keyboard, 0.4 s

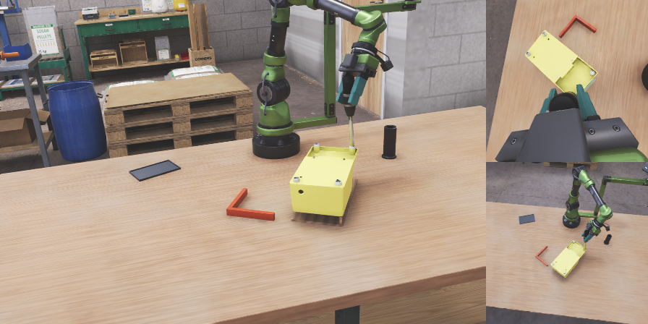R 261 348 1251, -38 85 -35, -52 11 84, 37. Camera 604, -3 38 93, 100 7 0

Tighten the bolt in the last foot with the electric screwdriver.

> d8 s8 i3 j3 x37
